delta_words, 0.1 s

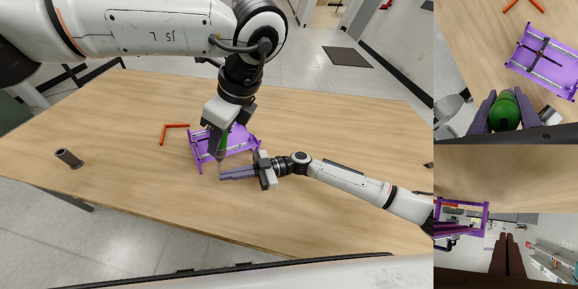R 19 462 251, -98 18 -9, 9 0 -100, 2. L 0 304 257, -19 98 11, 53 1 85, 36. Base. Head -5 50. Camera 541, 0 76 65, 100 0 0

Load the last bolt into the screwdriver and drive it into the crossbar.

R up 1 close 2 L right 1 down 2 near 1 tipaway 0 close 36 B500500500
